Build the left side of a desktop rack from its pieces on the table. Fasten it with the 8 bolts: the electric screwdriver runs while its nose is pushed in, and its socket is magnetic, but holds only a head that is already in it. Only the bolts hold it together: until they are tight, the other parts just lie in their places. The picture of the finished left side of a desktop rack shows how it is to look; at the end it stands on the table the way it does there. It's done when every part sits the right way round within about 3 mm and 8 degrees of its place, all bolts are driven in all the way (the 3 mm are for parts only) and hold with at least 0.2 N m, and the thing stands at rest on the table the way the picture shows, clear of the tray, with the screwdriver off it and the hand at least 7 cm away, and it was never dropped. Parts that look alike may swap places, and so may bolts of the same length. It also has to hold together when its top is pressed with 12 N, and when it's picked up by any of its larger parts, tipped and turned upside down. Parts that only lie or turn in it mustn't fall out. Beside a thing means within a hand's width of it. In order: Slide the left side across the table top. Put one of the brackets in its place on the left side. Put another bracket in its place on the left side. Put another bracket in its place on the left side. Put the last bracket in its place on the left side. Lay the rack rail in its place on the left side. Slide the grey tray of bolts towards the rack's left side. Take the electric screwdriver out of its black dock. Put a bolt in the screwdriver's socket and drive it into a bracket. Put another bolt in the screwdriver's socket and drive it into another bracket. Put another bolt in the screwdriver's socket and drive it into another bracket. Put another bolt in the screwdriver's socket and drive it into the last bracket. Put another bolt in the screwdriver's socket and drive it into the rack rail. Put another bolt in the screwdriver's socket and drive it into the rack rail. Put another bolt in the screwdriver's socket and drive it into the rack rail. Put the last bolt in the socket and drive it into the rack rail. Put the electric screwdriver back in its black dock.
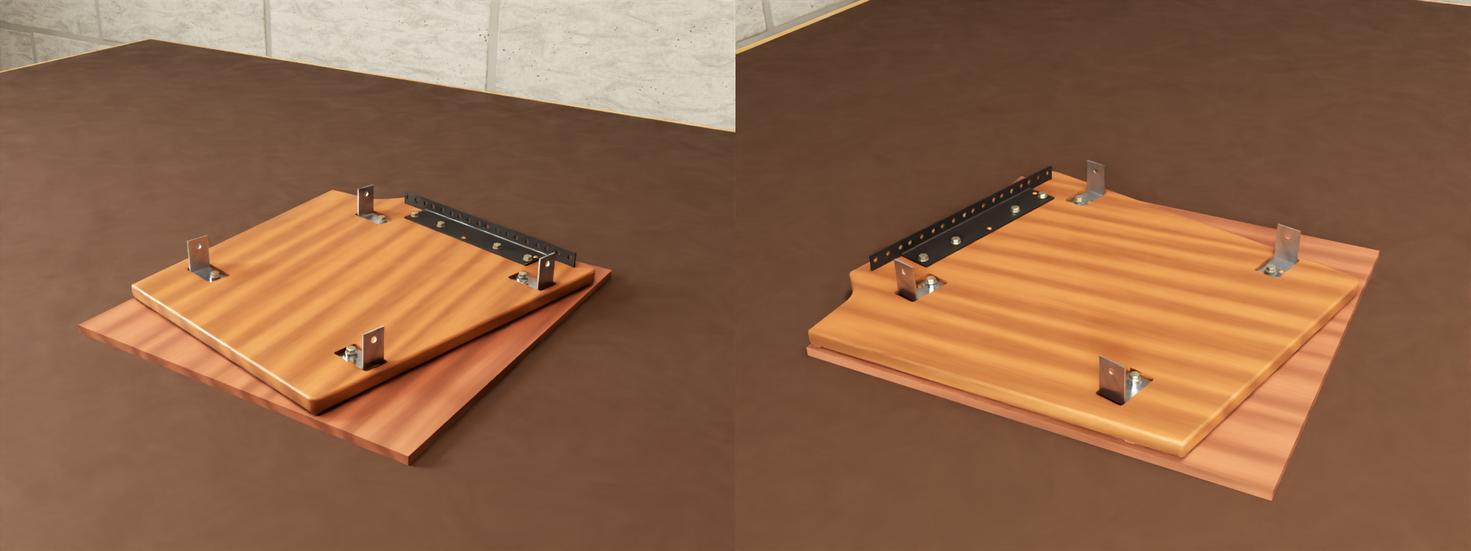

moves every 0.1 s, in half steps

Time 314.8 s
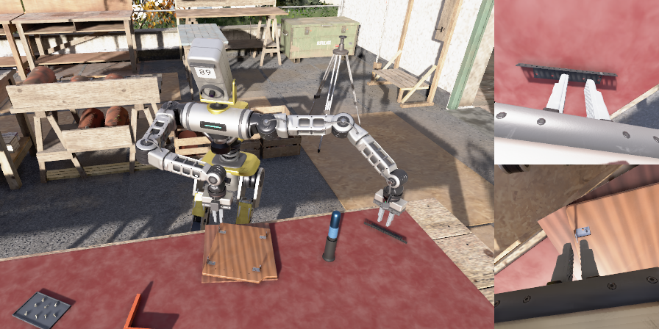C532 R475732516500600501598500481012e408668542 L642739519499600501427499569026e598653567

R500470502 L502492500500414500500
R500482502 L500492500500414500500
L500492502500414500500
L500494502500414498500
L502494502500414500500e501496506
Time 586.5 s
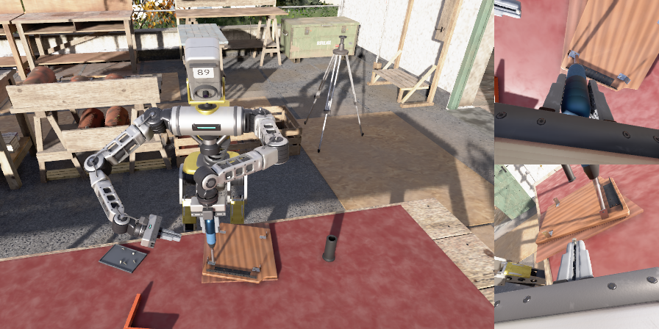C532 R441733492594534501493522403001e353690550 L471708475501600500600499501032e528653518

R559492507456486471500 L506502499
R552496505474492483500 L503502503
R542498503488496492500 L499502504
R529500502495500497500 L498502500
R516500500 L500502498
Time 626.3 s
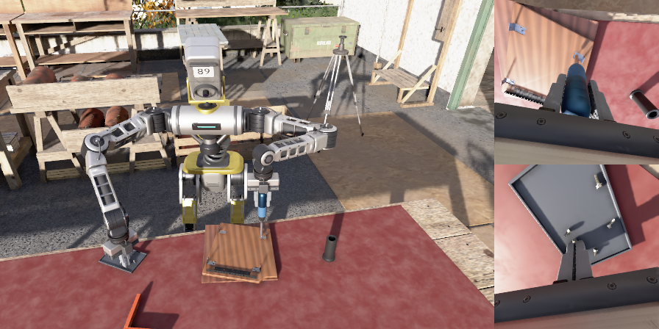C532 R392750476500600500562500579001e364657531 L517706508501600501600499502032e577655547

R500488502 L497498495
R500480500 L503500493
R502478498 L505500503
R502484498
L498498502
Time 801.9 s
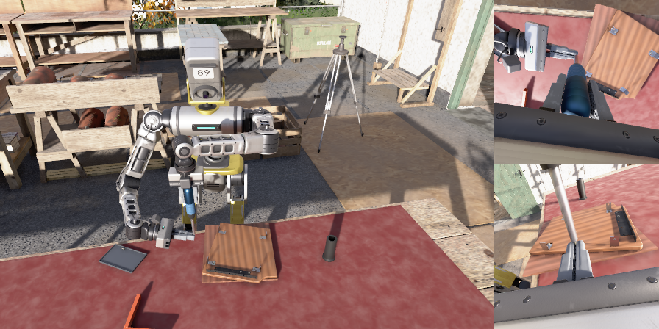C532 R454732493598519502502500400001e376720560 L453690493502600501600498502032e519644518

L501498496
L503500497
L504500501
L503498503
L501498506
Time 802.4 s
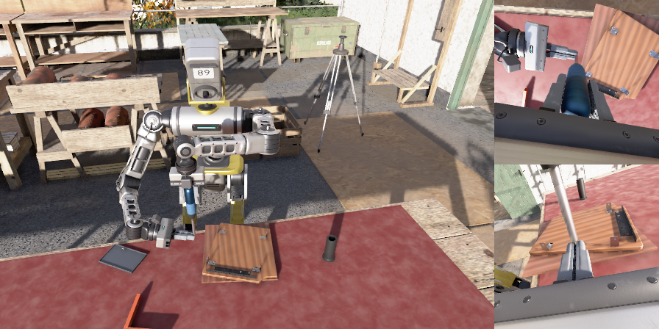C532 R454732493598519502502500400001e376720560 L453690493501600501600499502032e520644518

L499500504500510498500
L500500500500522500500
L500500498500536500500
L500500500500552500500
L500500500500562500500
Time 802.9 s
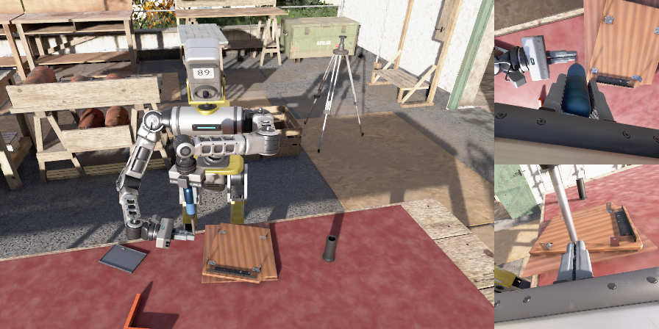C532 R454732493598519502502500400001e376720560 L453690494501600500595499470032e520645518

L500502500500566500500
L500502500500568500500
L500500500500568500500
L500500498500556500500
L500500498500538500500
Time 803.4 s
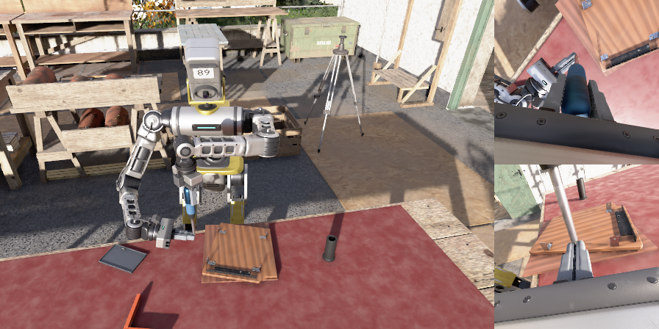C532 R454732493598519502502500400001e376720560 L453690493501600500566500425032e520646518

L500502498500512500500
L500500500500486500500
L502500502500468500500e504492501
L501498504498460500500
L500498502500458500500
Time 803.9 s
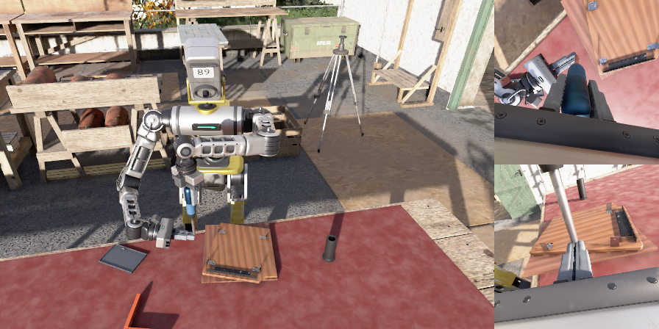C532 R454732493598519502502500400001e376719560 L453691494501600500575499434032e520646518

L498500500500460500500
L498500498500460500500
L498498498500460500500
L500498498500464500500
L500498500498470500500
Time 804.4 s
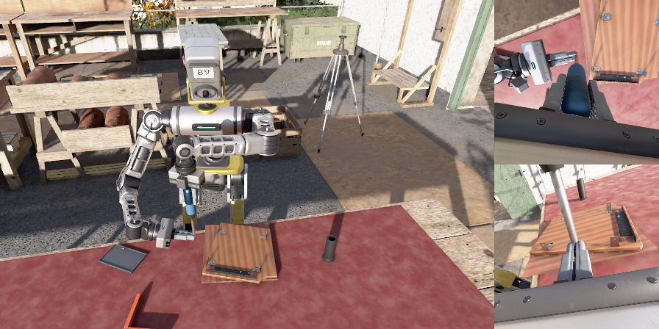C532 R454732493598519502502500400001e376719560 L453691493501600501595499469032e519645518

L500500500498480500500
hold
L502498498500498500500
L500498500
hold
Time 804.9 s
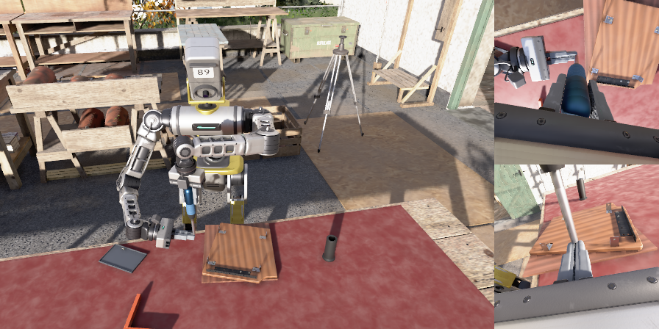C532 R454732493598519502502500400001e376719560 L453691493501600501597499475032e519645518

hold
hold
hold
hold
hold
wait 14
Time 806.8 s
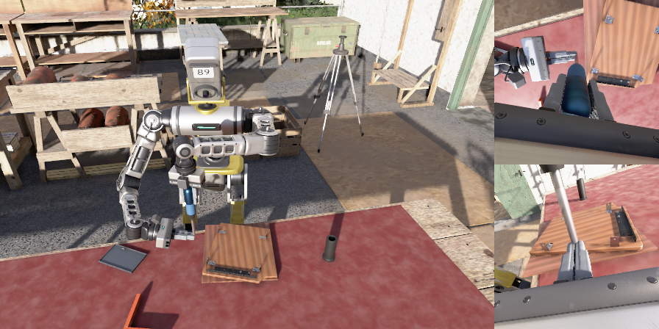C532 R454732493598519502502500400001e376719561 L453691493501600501597499475032e519645518

hold
hold
hold
hold
hold
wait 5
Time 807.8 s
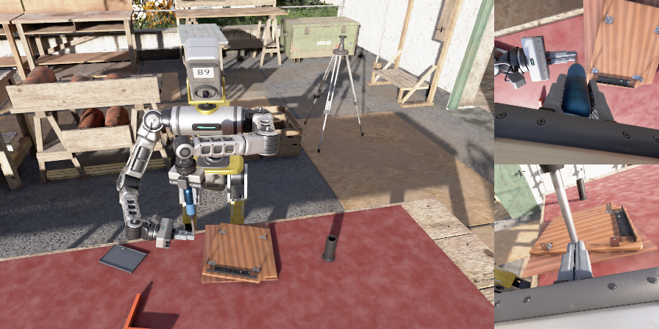C532 R454732493598519502502500400001e376719561 L453691493501600501597499475032e519645518

hold
hold
hold
hold
hold
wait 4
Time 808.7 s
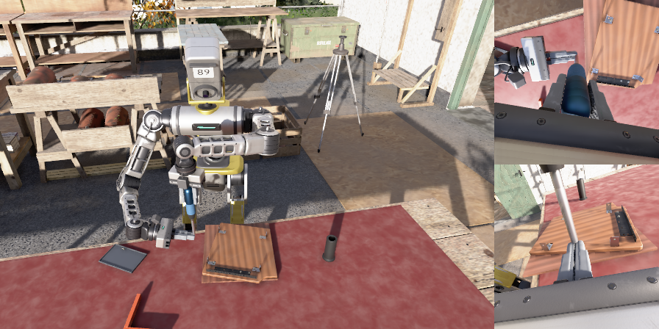C532 R454732493598519502502500400001e376719561 L453691493501600501597499475032e519645518

hold
hold
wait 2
R500500502500500500514
R500500502500500500513
R500500500
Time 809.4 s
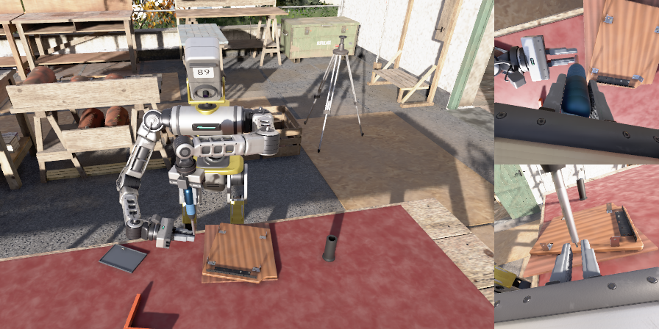C532 R454732493598519502502500400015e376720561 L453691493501600501597499475032e519645518

hold
hold
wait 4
L500496500
L500492500
L500488500
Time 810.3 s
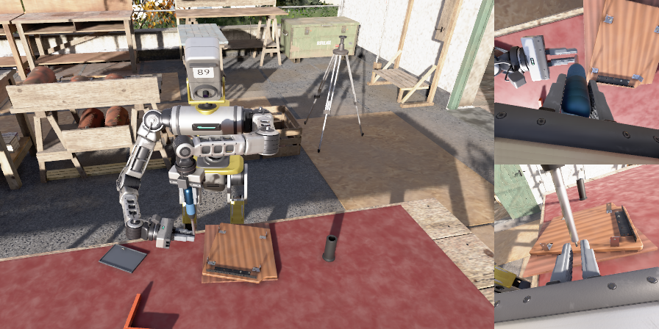C532 R454732493598519502502500400014e376720561 L453691493501600500597499475032e519645518

R498500500 L502486500
R492500500 L505486495500498500500
R480502501500500502500 L515492486500496500500
R462504503502502508500e481494508 L532500470500492500500
R446506504504502520503 L549508452500486500500
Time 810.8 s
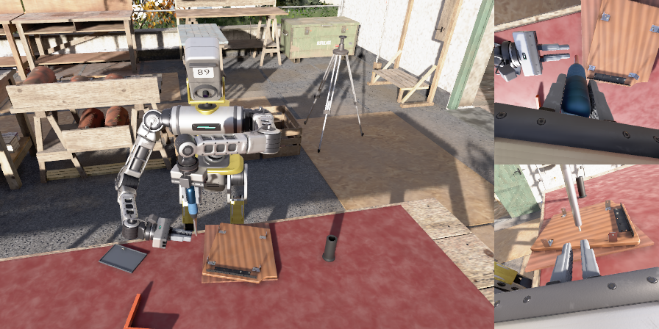C532 R449732493598521501501501400014e374719562 L457688490501600501598499478032e521644518

R429508504509504533500 L559514442500484500500
R413510503514506544495 L565516436500484500500
R401512506516508554500 L567516436500482500500
R397512507518510562500 L565516436498482500500
R395512505517514566500 L561520441498484500500
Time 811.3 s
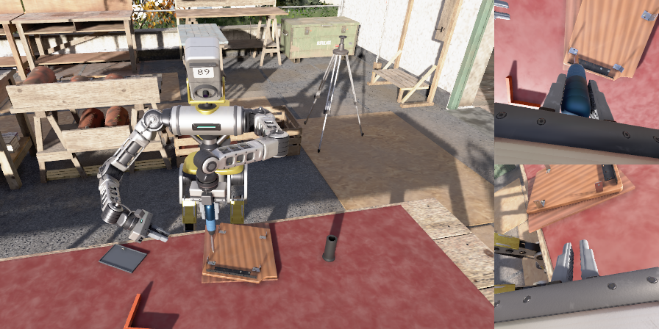C532 R425735495579561501491512401012e357706562 L474693473501600501600499494032e528647518

R395512505515516566500 L551524452500488500500
R394512503515518564500 L534532468500492498500
R394510503512520563500 L516534482500494498500
R393510506508520564500e483470496 L505526495500498500500
R399512506505518560500 L500514500
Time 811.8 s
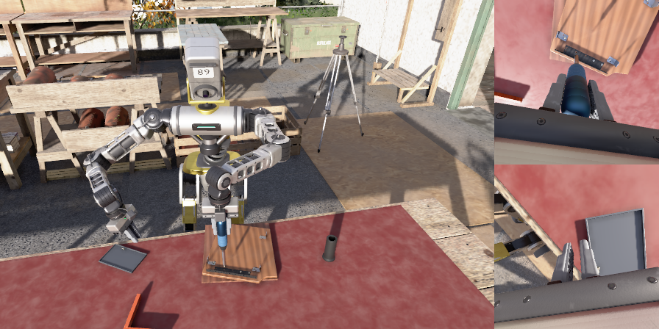C532 R399738496536593500469512406012e348693561 L482701465501600501600499502032e530652518

R415518505503516551500 L498506500
R437522502502512536500
R462526503501508522500
R482526502501504512500
R494522499
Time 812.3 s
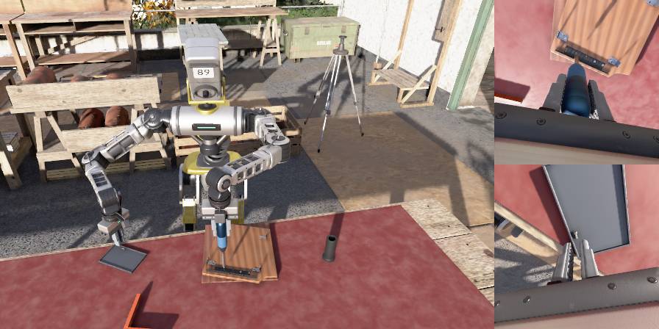C532 R381744497500600500455500411012e347691560 L482702465501600501600499501032e530652518

R500516500
hold
R502502500
hold
hold
hold
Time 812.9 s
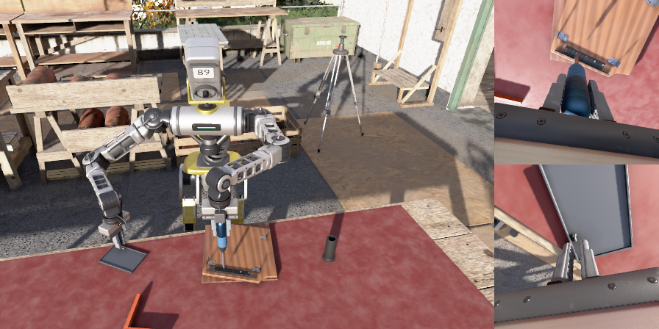C532 R381746497500600500455500411012e348692560 L482702465501600501600499501032e530652518

hold
hold
hold
hold
hold
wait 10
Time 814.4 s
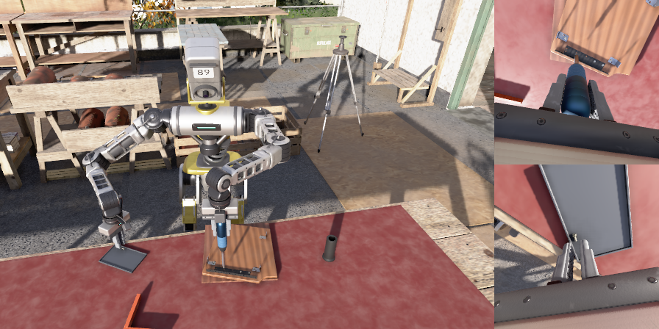C532 R381746496500600500455500411012e348692560 L482702465501600501600499501032e530652518

hold
hold
hold
hold
hold
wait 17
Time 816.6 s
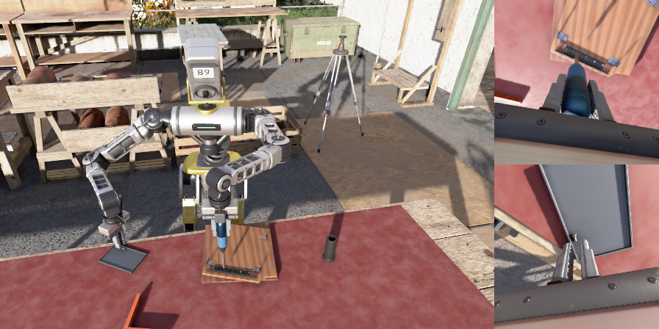C532 R381746496500600500455500411012e348692560 L482702465501600501600499501032e530652518

hold
hold
hold
hold
hold
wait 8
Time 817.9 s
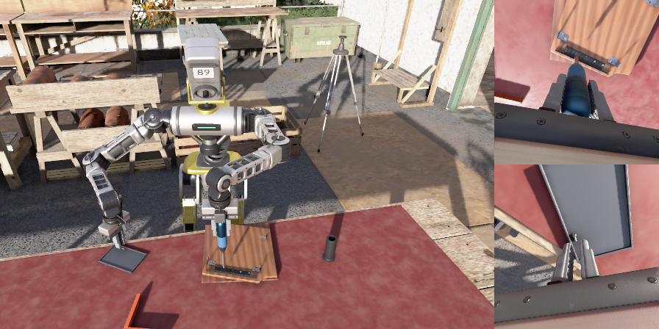C532 R381746496500600500455500411012e348692560 L482702465501600501600499501032e530652518

hold
hold
hold
hold
R504504499 L500500502
R507506496 L501504504
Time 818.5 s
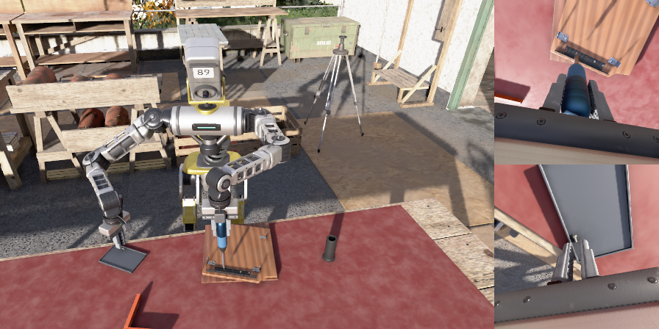C532 R382747496500600500455500411012e348692560 L482703466501600501600499501032e530652518

R507510496 L501508504
R505512497 L501510504
R502514500 L499508504
R500510502 L498506502
L500504498
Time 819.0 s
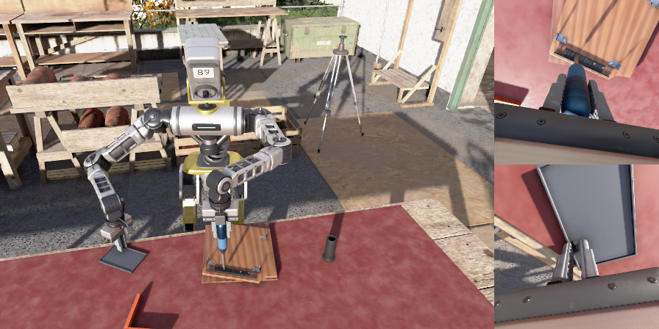C532 R383749496500600500455500411012e349694559 L482705466501600501600499501032e531654518

L501502496
R500500500 L500500502
R500500500500500500488 L500500508
L497500505
L495500497
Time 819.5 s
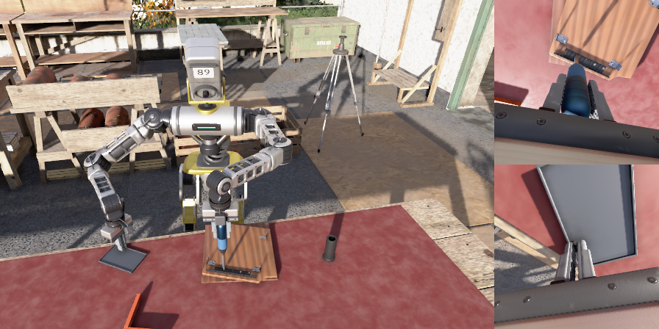C532 R383749496500600500455500411006e349694559 L481706467501600501600499501032e531654518

L501500496
L506498499
L501498504
L495498505
R500500498 L496498499
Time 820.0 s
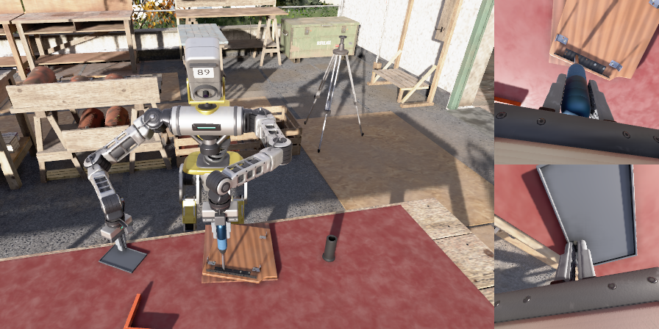C532 R383749496500600500455500411006e349694559 L481706467501600501600499501032e531654518

R499500494 L498498492
R498500490 L503498497
R495500489 L505500505
R495500489 L503500503
R495500489 L498500498
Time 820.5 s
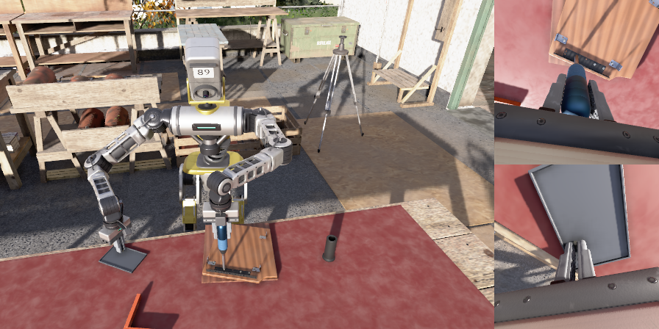C532 R382749493500600501455500411006e350694558 L482707466501600501600499501032e531654518

R495500489 L498498498
R496500491
hold
R500500500500500500514 L500500500
R500500500500500500506
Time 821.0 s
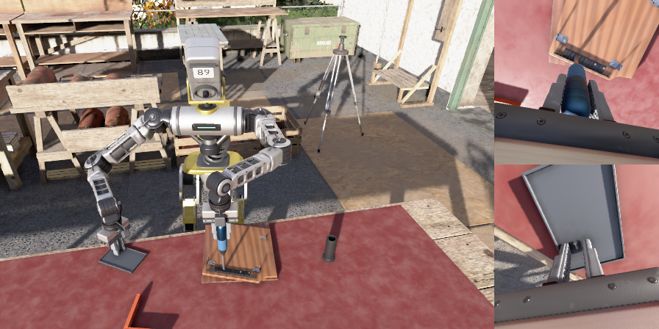C532 R381749492500600501455500411019e351694557 L482707466501600501600499501032e531654518

hold
hold
hold
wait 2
R500492500
R500486500
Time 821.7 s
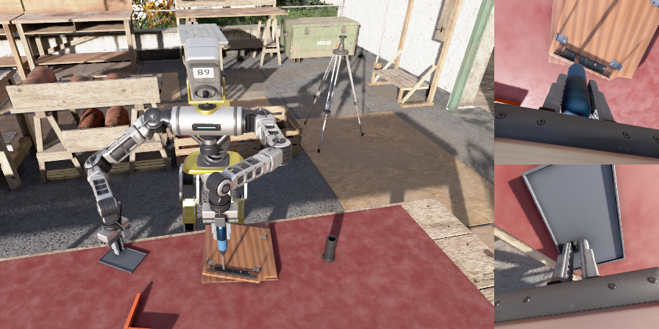C532 R381749492500600501455501411012e351694557 L482707466501600501600499501032e531654518

R500482500
R500484500500500500503
R498490500
R497498503500500500495
R495500503
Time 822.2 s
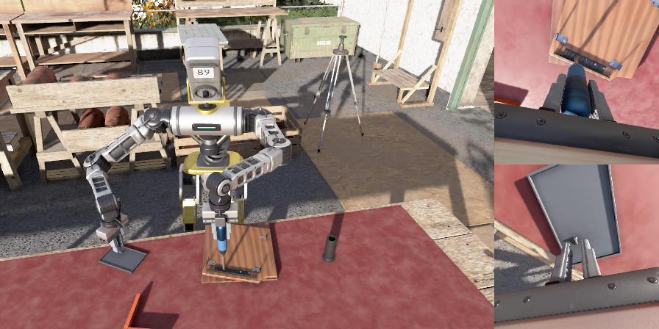C532 R381746492500600501455500411011e350693557 L482707466501600501600499501032e531654518

R495500503
R497500503
R496502501
R496502501
hold
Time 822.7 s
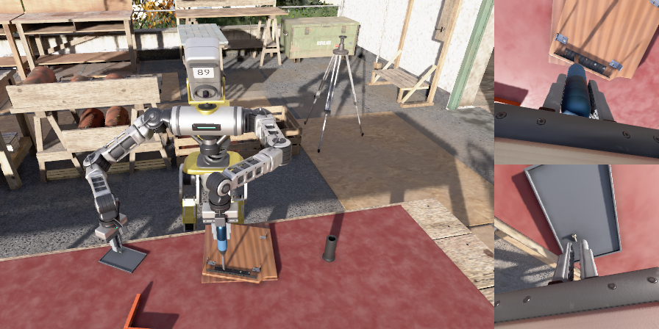C532 R380746492500600501455500411010e349692557 L482707466501600501600499501032e531654518

hold
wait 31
R500502500
R502506500500498500500 L502498498
R502512500500496500500
R502516500 L501498504
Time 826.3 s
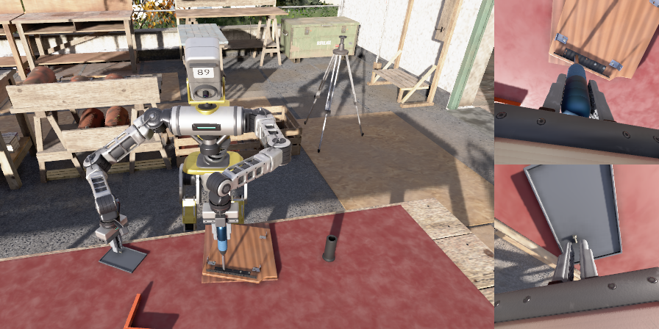C532 R380747492500600501456500410010e350693557 L482707466501600501600499501032e530654518

R500516500500498500500 L499498506
R498512500 L497498503
R498508500 L497498497
R500504500 L503498497
R500500500500500500490
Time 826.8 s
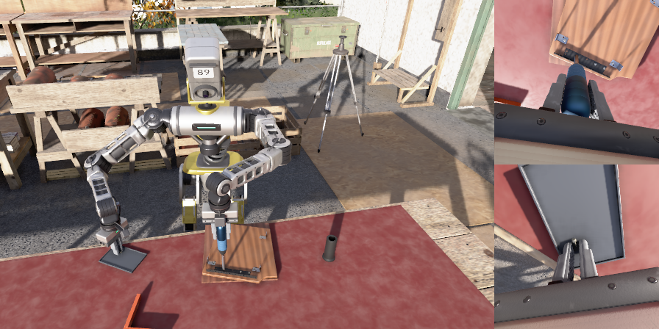C532 R380750492500600501457501410010e350694558 L481707466501600501600499501032e531654518

L499500504
R500500500 L495500505
L498498498
L501498496
L504498499
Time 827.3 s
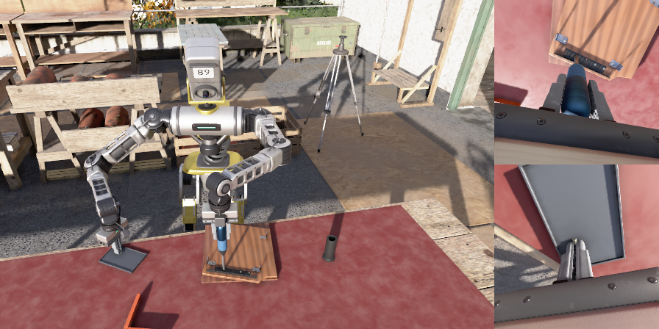C532 R380750492500600501457501410001e350694557 L482707466501600501600499501032e531655518

L503498503
L496498501
R500496500
R500490500 L499498496
R500482500 L504498499
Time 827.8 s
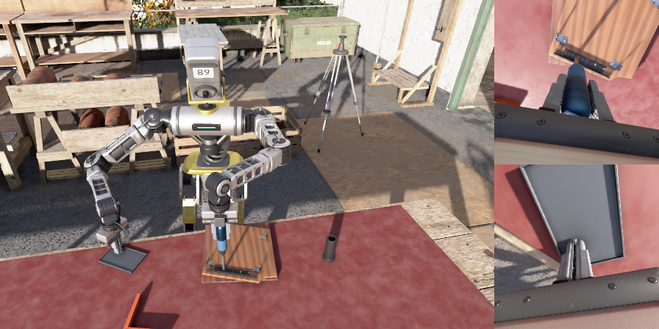C532 R380749492500600501457501410001e350693557 L481707466501600501600499501032e530655518

R500478500 L501500504
R500480502 L499500506
L498498502
L500498498
hold
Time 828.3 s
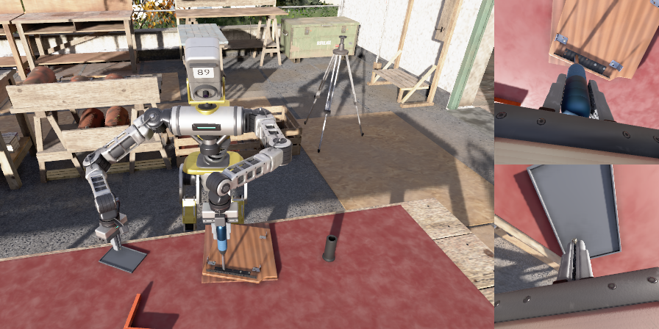C532 R380746492500600501457501410001e349692557 L482707466501600501600499501032e531655518

hold
L500500500
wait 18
R500498500
R500490500
R502482500 L500502500
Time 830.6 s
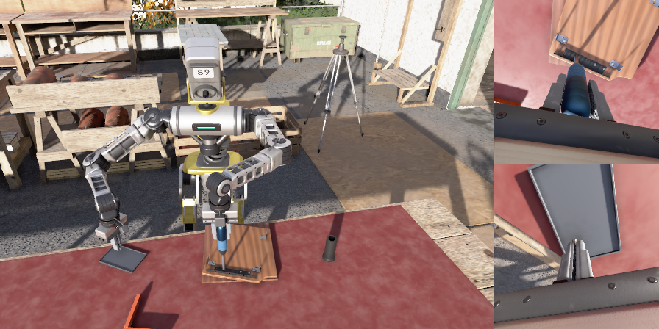C532 R380745492500600501457500410001e349692557 L482707466501600501600499501032e531655518

R512472499500498492500 L500504500
R529468500500494484500
R551472501497490470500 L500506500
R576480501496486456500 L500508500
R593486502495482444500
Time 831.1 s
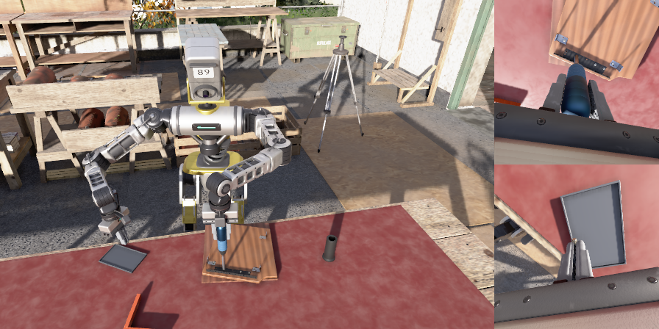C532 R391738492521598500465508407001e349692558 L482707466501600501600499501032e531655518

R605490501494480436500 L500508500
R609492500491482434500
R607492500489482433500e529554512 L500508500
R609488500487484433500
R609486502485486434500
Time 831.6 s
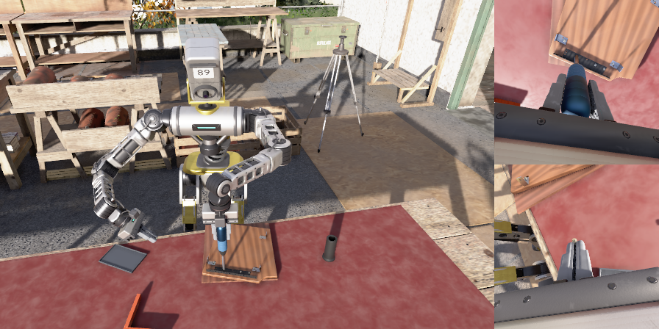C532 R420735493574567501489513401001e356704560 L482708466501600501600499501032e531655518

R607486502483488436500
R601488502482492440500 L500508502
R591490502485494450500
R579494503490496463500
R564496500495498479500 L502510500
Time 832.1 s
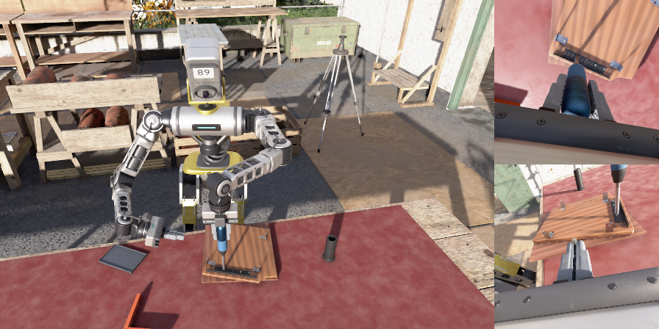C532 R446732494597524502501502400001e371718562 L482708467501600500600499501032e531655518

R547498498498500490500
R531498499
R520500499
hold
hold
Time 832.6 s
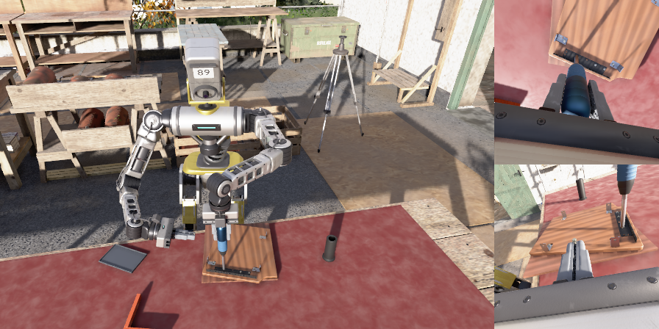C532 R454732493598519501501500400001e376720561 L482708467501600501600499501032e531655518

hold
L502510500
L500510500
hold
hold
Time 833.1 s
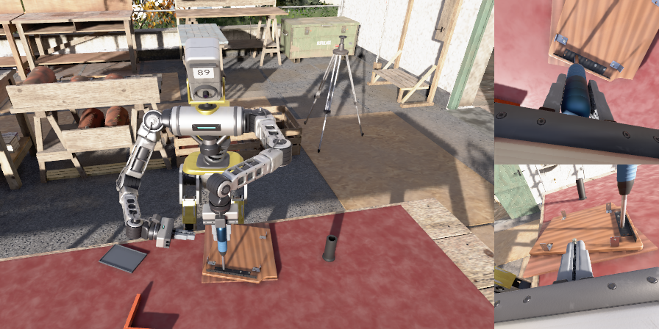C532 R454732493598519501501500400001e376720561 L482709467501600501600499501032e531655518

hold
L500508500
hold
hold
L500508500
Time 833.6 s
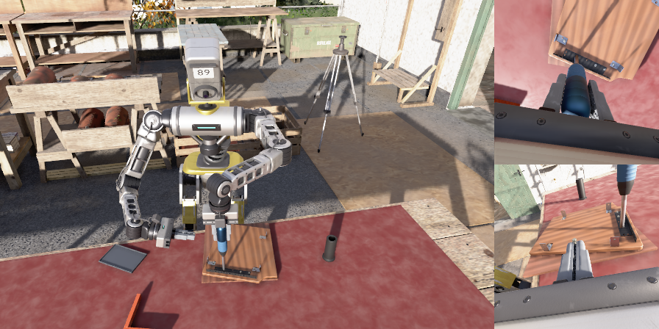C532 R454732493598520501501500400001e376720561 L482709467501600501600499501032e531656518

hold
hold
hold
hold
hold
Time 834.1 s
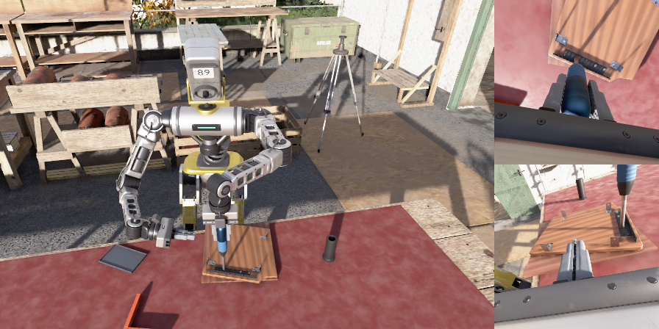C532 R454732493598520501501500400001e376720561 L482709467501600501600499502032e531656518

hold
hold
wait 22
L500506500
L500502500
L502498498
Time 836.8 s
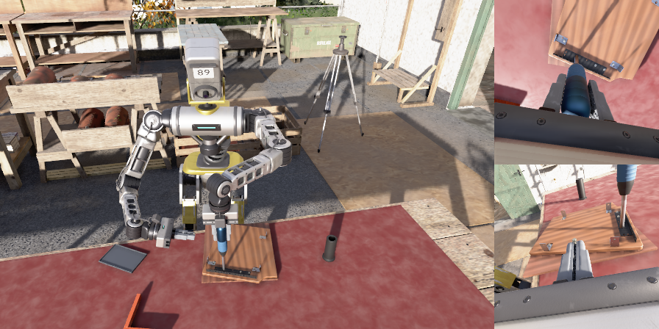C532 R454732493598520501501500400001e376720561 L482709467501600501600499501032e531655518

L502498498
L500498500500498500500
L500498500
L500498500500496500500
L502496500500494500500
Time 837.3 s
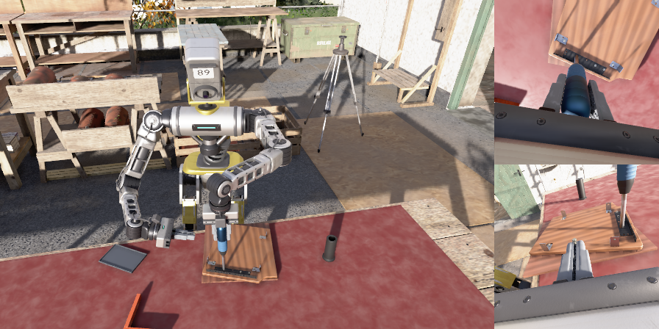C532 R454732493598520501501501400001e376720561 L482708466501600501600499503032e531655518

L500494500
L500492500
L500490500
L500490500
hold
